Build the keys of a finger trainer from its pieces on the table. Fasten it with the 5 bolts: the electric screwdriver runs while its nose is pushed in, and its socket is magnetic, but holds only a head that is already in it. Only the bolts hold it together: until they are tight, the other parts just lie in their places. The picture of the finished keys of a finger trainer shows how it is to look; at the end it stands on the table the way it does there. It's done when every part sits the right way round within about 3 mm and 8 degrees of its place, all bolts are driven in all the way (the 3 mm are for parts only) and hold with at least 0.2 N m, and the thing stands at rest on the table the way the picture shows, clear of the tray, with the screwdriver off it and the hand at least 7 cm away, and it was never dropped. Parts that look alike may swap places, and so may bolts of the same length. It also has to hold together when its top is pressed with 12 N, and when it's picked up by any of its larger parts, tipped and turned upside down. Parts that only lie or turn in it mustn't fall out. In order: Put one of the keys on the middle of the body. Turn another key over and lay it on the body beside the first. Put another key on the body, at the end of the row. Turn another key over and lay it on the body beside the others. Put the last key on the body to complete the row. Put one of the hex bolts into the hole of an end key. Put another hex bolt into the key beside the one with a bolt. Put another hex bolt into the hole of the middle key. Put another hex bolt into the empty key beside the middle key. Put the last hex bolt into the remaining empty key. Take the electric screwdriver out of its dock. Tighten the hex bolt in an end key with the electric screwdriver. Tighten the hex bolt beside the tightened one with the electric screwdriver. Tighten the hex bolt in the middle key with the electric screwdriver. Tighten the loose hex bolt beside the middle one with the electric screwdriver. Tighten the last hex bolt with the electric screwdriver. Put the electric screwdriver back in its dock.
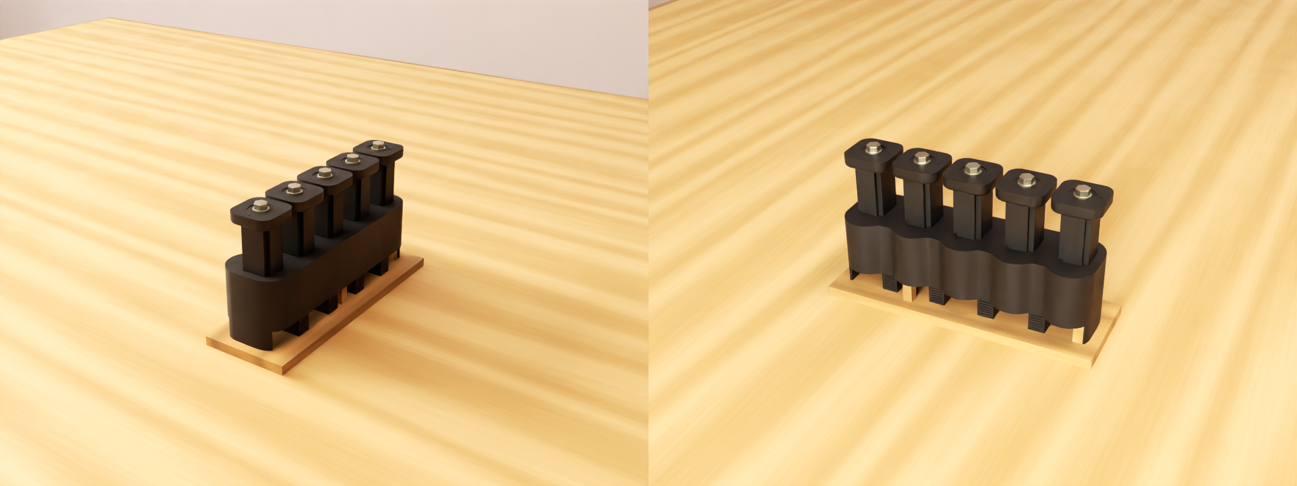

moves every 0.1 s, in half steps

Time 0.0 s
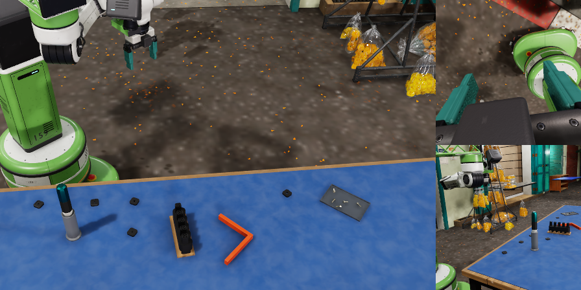C543 R441751624500600500428500430094e391723681

hold
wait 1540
B503501502
B507503504
B512506507
B517508510
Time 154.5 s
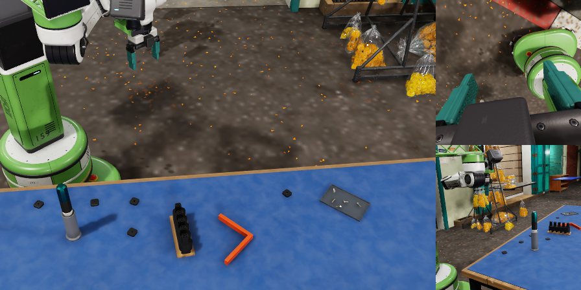C543 R444751624500600500429500430094e394723681

B521510512
B525512514
B529514517
B533516520
B537518522
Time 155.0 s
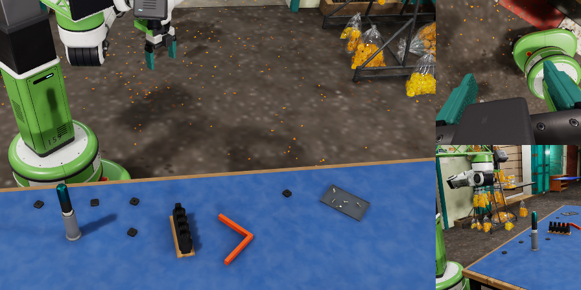C543 R461751626500600500434500425094e407723679

B540520523
B542521524
B544522526
B546523528
B548523528
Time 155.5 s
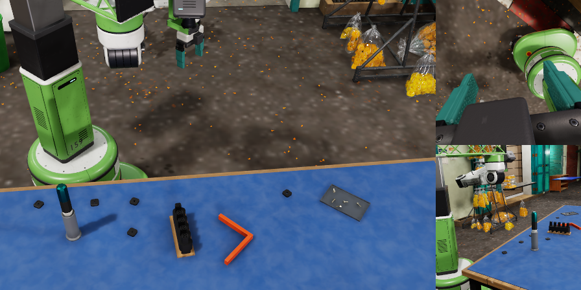C543 R485751630500600500440500420094e428723679

B548524528
B548524528
B549524528
B548524528
B547523528
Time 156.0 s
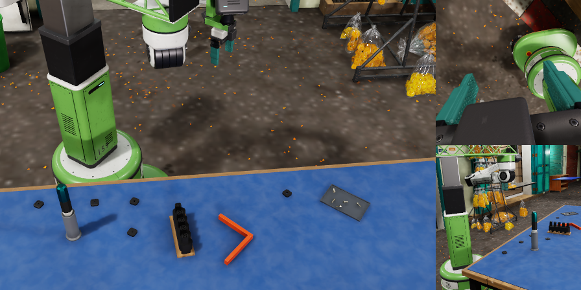C543 R517751639500600500450500413094e453723681

B545522527
B543521525
B540520524
B538519522
B535517520
